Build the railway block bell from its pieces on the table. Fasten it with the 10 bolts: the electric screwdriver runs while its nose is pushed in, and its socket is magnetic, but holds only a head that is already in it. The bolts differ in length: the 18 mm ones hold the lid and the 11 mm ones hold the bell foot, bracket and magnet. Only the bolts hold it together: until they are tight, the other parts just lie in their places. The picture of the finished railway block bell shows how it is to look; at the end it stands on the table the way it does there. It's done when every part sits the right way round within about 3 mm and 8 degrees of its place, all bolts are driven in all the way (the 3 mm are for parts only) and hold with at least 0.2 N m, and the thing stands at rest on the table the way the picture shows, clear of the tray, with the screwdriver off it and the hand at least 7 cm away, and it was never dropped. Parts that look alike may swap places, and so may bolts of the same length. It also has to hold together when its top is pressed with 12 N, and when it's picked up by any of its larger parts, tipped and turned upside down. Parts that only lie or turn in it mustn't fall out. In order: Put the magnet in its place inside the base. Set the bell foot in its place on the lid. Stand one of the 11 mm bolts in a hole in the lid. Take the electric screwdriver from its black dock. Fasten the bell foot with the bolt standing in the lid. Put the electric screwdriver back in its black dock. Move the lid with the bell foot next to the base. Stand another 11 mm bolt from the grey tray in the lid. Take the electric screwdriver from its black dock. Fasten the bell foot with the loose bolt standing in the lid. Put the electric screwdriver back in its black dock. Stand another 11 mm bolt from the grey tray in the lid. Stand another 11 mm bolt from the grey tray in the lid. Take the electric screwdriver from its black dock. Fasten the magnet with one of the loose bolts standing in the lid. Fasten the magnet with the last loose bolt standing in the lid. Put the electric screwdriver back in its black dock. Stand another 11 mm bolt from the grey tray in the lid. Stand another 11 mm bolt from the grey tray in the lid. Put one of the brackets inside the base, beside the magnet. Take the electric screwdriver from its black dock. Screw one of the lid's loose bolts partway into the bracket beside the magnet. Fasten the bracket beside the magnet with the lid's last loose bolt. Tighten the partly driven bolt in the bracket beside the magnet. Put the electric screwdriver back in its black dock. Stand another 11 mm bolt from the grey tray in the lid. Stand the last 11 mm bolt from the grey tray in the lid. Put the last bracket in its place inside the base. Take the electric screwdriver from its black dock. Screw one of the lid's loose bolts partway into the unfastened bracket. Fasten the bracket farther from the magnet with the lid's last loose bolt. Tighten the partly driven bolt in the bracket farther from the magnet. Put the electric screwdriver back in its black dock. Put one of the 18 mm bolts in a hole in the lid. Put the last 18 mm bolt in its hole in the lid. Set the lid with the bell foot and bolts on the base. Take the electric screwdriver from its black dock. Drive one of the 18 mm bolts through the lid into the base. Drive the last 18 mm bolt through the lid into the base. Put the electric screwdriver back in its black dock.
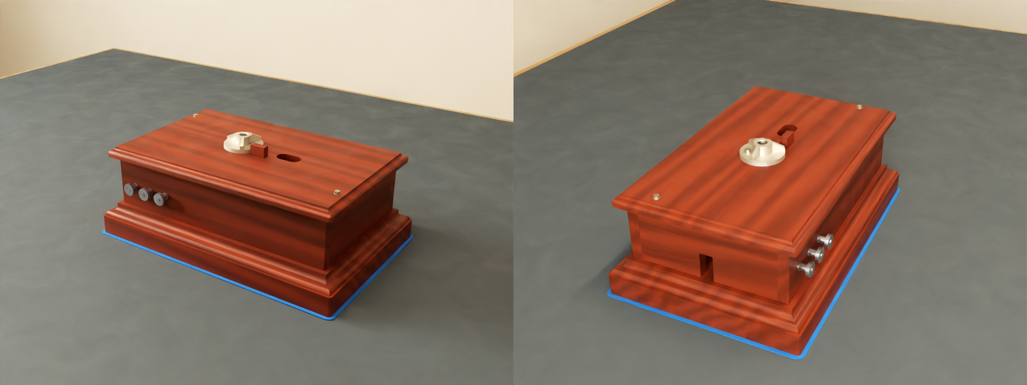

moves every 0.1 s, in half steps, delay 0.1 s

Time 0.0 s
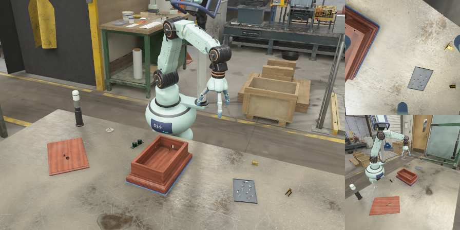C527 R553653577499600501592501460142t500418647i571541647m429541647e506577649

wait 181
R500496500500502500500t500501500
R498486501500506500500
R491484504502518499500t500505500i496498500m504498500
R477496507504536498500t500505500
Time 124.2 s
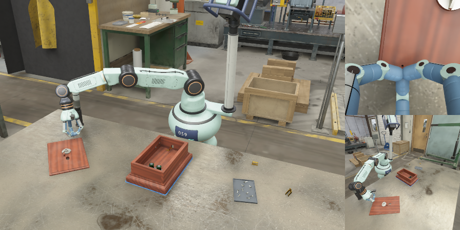C527 R369718614517594471402517496000t500493632i507504632m493504633e442642648

hold
hold
hold
hold
hold
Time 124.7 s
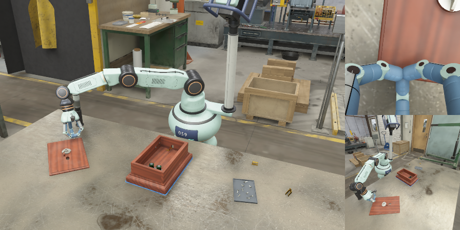C527 R369719614517594471402517497000t500493632i507504632m493504633e442642648

hold
R502500499
R502502499
hold
R500504500
R500506500
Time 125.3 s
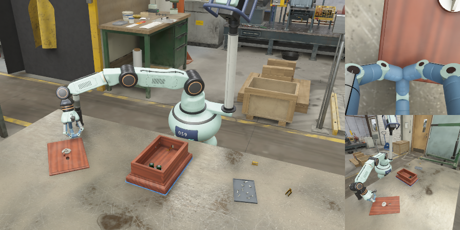C527 R370720614517594471402517497000t500493632i507504632m493504633e442642648

R500506500
R500504500
hold
R500502500
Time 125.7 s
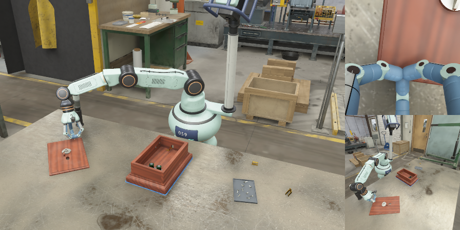C527 R370721614517594471402517497000t500493632i507504632m493504633e442642648

R500504500
hold
R500502500
hold
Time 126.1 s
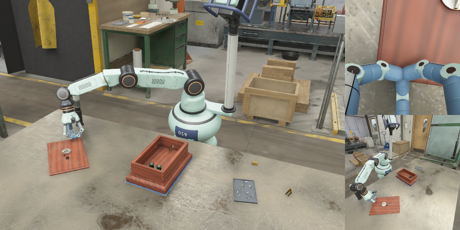C527 R370721614517594471402517497000t500493632i507504632m493504633e442643648

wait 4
Rt500503498i495497496m505497496
Rt500501500i498499499m502499499
Rt500499500i501501500m499501500
Rt500497500i503502500m497502500
Rt500494500i505503500m495503500
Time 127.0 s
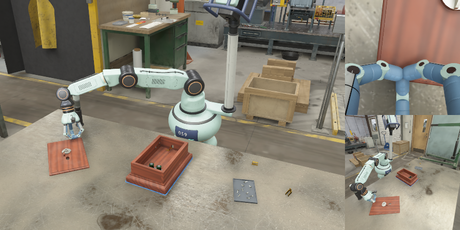C527 R370721614517594471402517497003t500491632i508505632m492505633e442643648

Rm495503500
hold
hold
Rt500495500i504502500m496502500
R500496500
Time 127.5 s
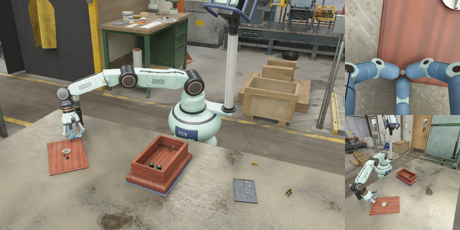C527 R370721614517594471402517497012t500486632i512507633m488507633e442643648

R500494500i503502500
R500496500
hold
hold
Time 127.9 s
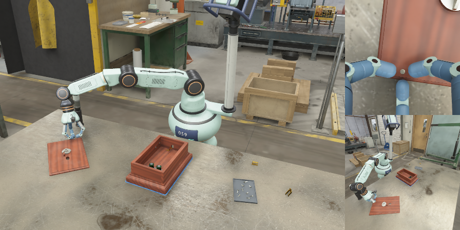C527 R370721614517594471402517497020t500482632i515509633m485509633e442642648

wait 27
R500496500
R500484500
R500470500
R501452502
R499436503
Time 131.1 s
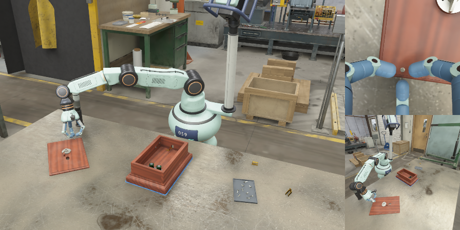C527 R370716614517594471402517497020t500482632i515509633m485509633e443639648

R500422504
R501414502
R502420499
R501430497
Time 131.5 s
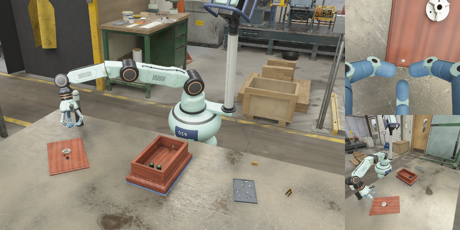C527 R370698614517594471401517498020t500482632i515509633m485509633e444632649

R501448497
R501460497
R501472497
R500482500
